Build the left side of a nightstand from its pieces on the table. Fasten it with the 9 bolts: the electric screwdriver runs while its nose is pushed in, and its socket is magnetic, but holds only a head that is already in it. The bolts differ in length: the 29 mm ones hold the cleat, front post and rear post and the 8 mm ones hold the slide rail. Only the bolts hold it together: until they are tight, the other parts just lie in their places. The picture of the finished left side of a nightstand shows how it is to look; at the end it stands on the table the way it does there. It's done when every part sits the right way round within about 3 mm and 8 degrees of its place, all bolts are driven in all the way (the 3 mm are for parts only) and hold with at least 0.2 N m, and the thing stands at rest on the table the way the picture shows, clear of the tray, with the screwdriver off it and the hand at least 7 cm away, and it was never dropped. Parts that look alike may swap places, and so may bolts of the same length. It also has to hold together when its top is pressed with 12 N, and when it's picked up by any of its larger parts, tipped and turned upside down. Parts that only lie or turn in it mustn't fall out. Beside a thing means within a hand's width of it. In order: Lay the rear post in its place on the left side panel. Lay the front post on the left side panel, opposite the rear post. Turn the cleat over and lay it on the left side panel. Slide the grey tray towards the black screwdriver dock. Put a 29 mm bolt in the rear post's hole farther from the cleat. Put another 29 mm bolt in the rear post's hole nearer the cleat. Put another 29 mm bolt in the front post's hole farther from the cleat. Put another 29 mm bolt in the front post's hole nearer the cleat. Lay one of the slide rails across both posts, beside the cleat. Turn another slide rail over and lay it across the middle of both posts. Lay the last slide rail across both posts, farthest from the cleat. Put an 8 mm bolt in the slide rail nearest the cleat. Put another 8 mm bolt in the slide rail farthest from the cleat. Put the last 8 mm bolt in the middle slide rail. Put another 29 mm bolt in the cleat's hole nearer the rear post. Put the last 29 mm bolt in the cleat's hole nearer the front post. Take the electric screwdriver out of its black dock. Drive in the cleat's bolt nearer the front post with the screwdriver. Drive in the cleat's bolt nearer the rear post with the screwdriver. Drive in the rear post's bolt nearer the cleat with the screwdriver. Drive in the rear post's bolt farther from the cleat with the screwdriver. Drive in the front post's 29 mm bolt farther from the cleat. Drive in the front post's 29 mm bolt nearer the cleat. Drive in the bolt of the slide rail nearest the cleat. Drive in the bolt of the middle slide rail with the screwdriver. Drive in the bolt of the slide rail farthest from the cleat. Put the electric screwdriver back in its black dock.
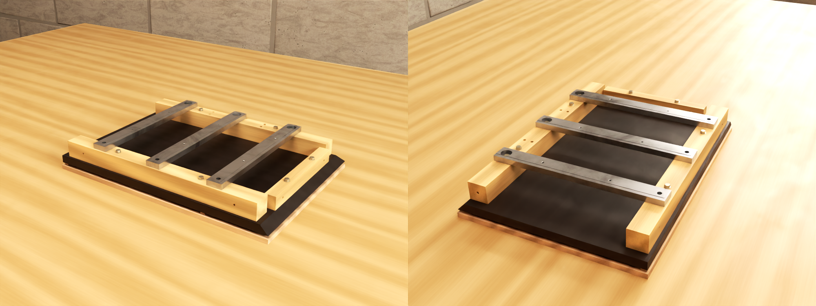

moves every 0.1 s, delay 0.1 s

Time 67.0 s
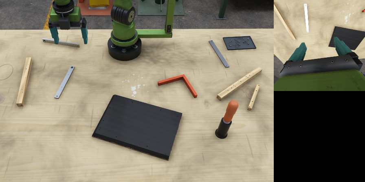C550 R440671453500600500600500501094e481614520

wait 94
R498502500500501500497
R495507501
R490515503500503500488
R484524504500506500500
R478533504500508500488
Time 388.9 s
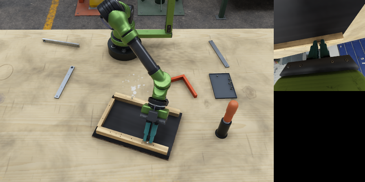C550 R510734386479576439594500467012e477644464

R499494501
R502489502500499500500
R507486505501497500500e496493506
R515487512503494499500
R524491519504490499500
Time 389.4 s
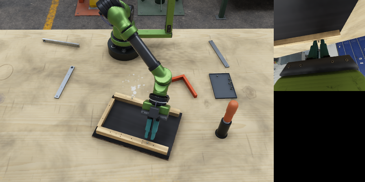C550 R513729389482577439596500471012e476641467

R535496526506486499500
R543500533507482499500
R546503535508481499500
R546503534509480499503e503501499
R545502534509480500500
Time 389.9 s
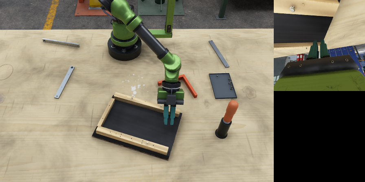C550 R532728404499584445600500499012e478637470

R543503536509479501500
R543504538509479502500
R542504538509479502503e510508492
R542503539509478503494
R541503539509478504500
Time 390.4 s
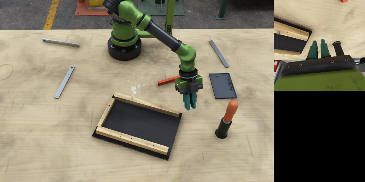C550 R557730426515592465591500541015e483640467

R541504539509479504500
R542505537508479505504e526516489
R543506536507478506500
R542506535507478506500
R542505536506479506500
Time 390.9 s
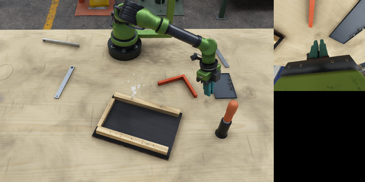C550 R580732446515598485568500573008e499648463

R542503536505479507500
R542502537505480507500
R541501538505480507500e546518511
R537501535503482507500
R532502530502484506500
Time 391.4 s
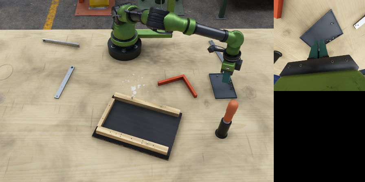C550 R601734465505600498537500593008e523657468

R524502523502487504500
R515501515501491503500
R508500508
R503500503500499500500
R501500500
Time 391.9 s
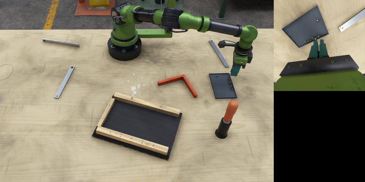C550 R609734473500600500524500597008e533660474

hold
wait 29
R498503500
R495507500500499500500
R490512501500498500500
R487515501
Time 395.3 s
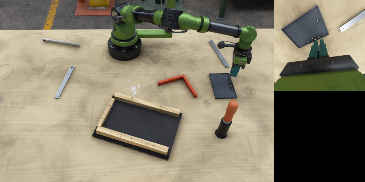C550 R607736473500600500523500597008e531660472

R489515502500499500500
R492512502e495505493
R496509501500499501500
R499506500
R500503501
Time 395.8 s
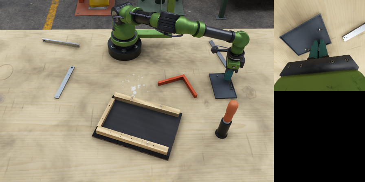C550 R603742474500600500521500598008e529662469

R500502501
hold
hold
R500500500500500500497
hold
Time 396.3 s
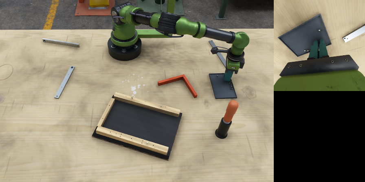C550 R603743474500600500521500598008e530662469

hold
R500500500500500500505
R500500500500500500497
hold
hold
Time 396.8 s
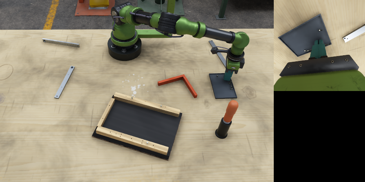C550 R603743474500600500521500598003e529662469

R500500500500500500505
hold
hold
hold
hold
hold
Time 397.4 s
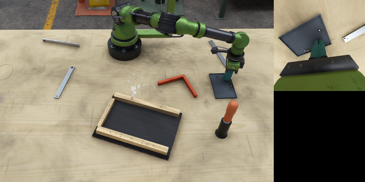C550 R603743474500600500521500598003e529662469

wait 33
R501498500
R500496500
R496495499
R490496497
R487498496
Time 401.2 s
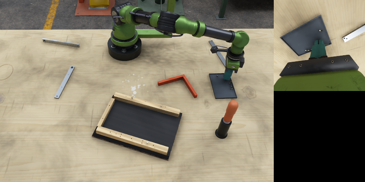C550 R602742473500600500521500598003e529661469

R488501497
R491503498
R495504499
R498503499
R500503500
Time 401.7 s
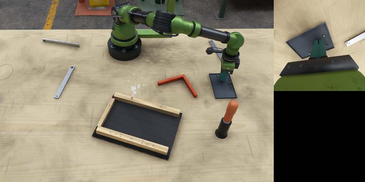C550 R597743472500600500521500598003e524659467

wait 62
R500500500500500500515
R500500500500500500507
hold
hold
hold
hold
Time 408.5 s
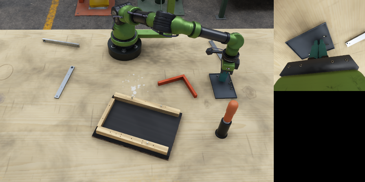C550 R597743472500600500521500598009e525659467

R500499500
R500497500
R500494500501502500500
R500491500501507503500
R500491499502513506504
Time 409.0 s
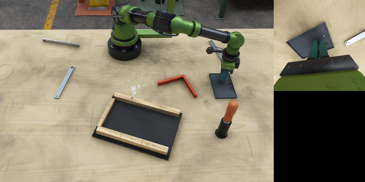C550 R597741472499600501524500597009e524659467

R499492499504520509500
R499495498506526512500
R500497499508530514500e519517506
R500498500510533513500
R500498499511533512500
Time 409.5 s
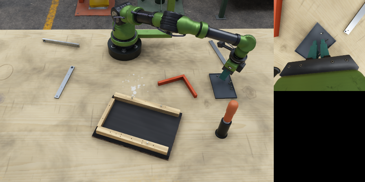C550 R597738472482597515563499578013e532662471

R501498499513533511500
R502498500514533509500
R503498499515533507500
R504498498516533505503e487518483
R505498498516533503500
